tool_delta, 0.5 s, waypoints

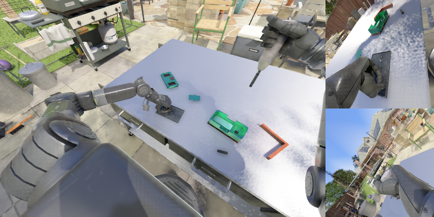R 282 148 400, -97 -9 22, 22 -2 98, 0, tips 36 63 103, 19 35 75, 5 33 75, -9 28 72, -20 27 69. L -8 586 411, 0 100 0, -100 0 -7, 0, tips 17 -40 106, 19 -52 108, 7 -44 68, -10 -41 60, -22 -40 54. Base. Head 35 50. Camera 591, -3 80 60, 100 3 0

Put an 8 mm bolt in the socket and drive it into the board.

R501500500500499500500t498510494i501507477m500510476r499511475l498514478 L500501478t500499499i500501499m499500502r500500502l500501502 B500500500
